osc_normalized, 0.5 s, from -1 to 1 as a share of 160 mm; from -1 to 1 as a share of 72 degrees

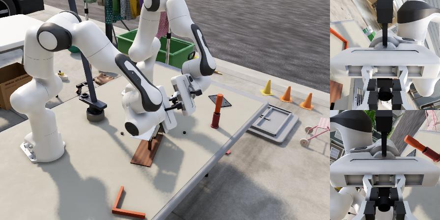R 489 39 278, 0 100 0, 50 0 -87, 22. L 489 64 279, 0 -100 0, -50 0 87, 15. Camera 1164 -1007 1012, -48 70 -53, 80 59 6

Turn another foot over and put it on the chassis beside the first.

[0.000, 0.001, 0.005, 0.000, -0.007, 0.001, 0.99, 0.000, 0.000, 0.000, 0.000, 0.000, 0.000, 0.24]
